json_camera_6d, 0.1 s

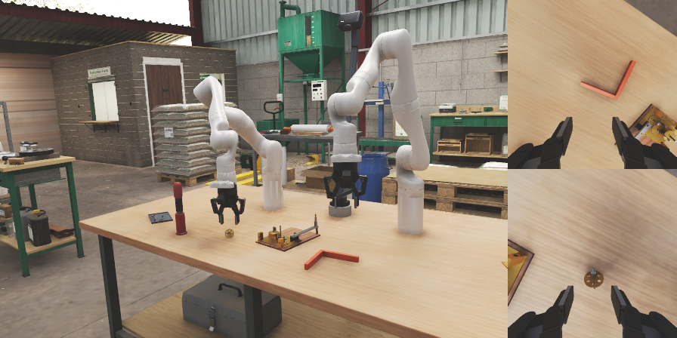R -96 194 1558, 5 98 18, -97 0 25, 53. L 294 104 1284, 5 98 18, -98 2 18, 56. Camera 1297, -5 -98 -18
{"right": {"position": [-0.096, 0.194, 1.558], "rotation": [-0.241, 0.183, -0.953, -0.969, 0.004, 0.246], "gripper": 0.053}, "left": {"position": [0.294, 0.104, 1.284], "rotation": [-0.173, 0.183, -0.968, -0.984, 0.017, 0.179], "gripper": 0.056}}

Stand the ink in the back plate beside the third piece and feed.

{"right": {"position": [-0.097, 0.209, 1.561], "rotation": [-0.207, 0.183, -0.961, -0.977, 0.011, 0.212], "gripper": 0.053}, "left": {"position": [0.294, 0.104, 1.284], "rotation": [-0.173, 0.183, -0.968, -0.984, 0.017, 0.179], "gripper": 0.056}}
